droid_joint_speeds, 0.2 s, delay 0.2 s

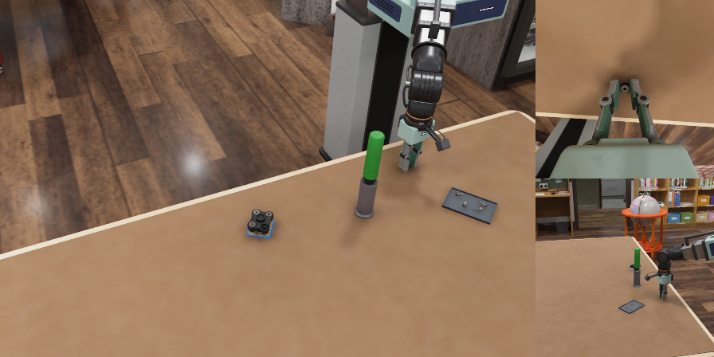R joints 37 71 34 35 1 -71 -45, 450 -302 17, 0 1 -100, 14 -99 -1, 17. Torso joints 685. Base. Camera 1270 -1056 879, -69 30 -66, 40 92 0

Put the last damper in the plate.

[0.00, 0.06, -0.006, -0.006, 0.00, -0.06, 0.00, 0.88, 0.000, 0.000, 0.000, 0.00]
